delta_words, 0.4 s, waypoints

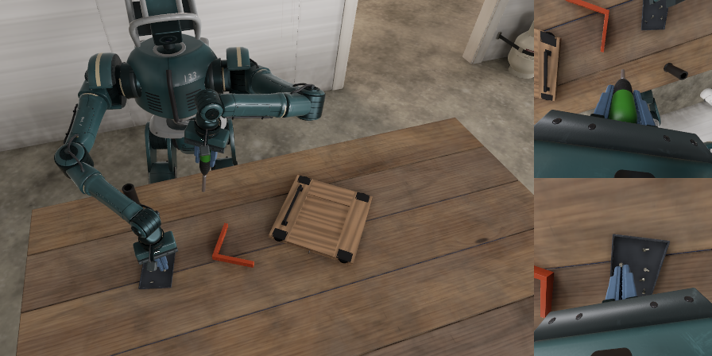R -307 1050 618, 3 100 -2, -92 2 -39, 2. L -173 798 812, -16 98 8, -96 -17 20, 32. Base. Camera 1847, 0 73 68, 100 0 0

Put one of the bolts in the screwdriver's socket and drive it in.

R left 16 up 31 away 62 tipnear 10 ccw 20 tipright 13 close 1 L left 49 down 75 near 93 tipaway 11 tipleft 24 close 32 B500500500
